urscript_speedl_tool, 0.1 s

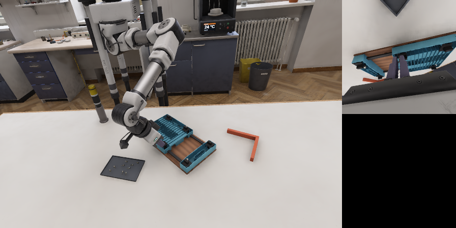R -85 512 520, 36 88 32, -66 0 75, 6. Base. Camera 573, -5 58 81, 100 8 0

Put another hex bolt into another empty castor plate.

speedl(in_tool([0.010, 0.000, 0.023, 0.00, 0.00, 0.00]), a=5)
rq_move(255)
set_base([0.000, 0.000, 0.00])
